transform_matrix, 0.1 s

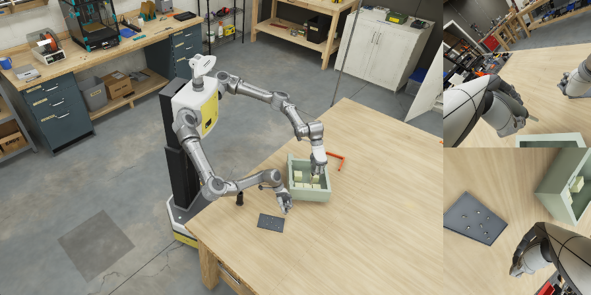R 717 -274 115, 51 -69 -52, 29 70 -65, 0, tips 19 44 122, 20 56 123, 7 48 69, -11 46 61. L 790 -76 307, -1 5 -100, -65 76 5, 22, tips 15 -31 133, 26 -69 134, 7 -69 134, -11 -46 61. Base. Camera 844 -1337 1554, -32 66 -68, 91 42 -1
right matrix: -0.814 0.288 0.505 0.717 -0.182 0.700 -0.691 -0.274 -0.552 -0.654 -0.517 0.115; gripper: 0.000; thumb: 0.019 0.044 0.122; index: 0.020 0.056 0.123; middle: 0.007 0.048 0.069; ring: -0.011 0.046 0.061
left matrix: -0.762 -0.647 -0.014 0.790 -0.647 0.761 0.053 -0.076 -0.024 0.050 -0.998 0.307; gripper: 0.022; thumb: 0.015 -0.031 0.133; index: 0.026 -0.069 0.134; middle: 0.007 -0.069 0.134; ring: -0.011 -0.046 0.061
base: 0.000 0.000 0.000

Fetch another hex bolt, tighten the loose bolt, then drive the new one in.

right matrix: -0.646 0.457 0.611 0.724 -0.107 0.739 -0.665 -0.237 -0.756 -0.495 -0.429 0.126; thumb: 0.021 0.048 0.120; index: 0.021 0.053 0.121; ring: -0.011 0.045 0.062
left matrix: -0.811 -0.585 -0.011 0.765 -0.585 0.809 0.055 -0.107 -0.023 0.051 -0.998 0.326; gripper: 0.007; thumb: 0.008 -0.066 0.118; index: 0.023 -0.053 0.129; middle: 0.006 -0.055 0.127
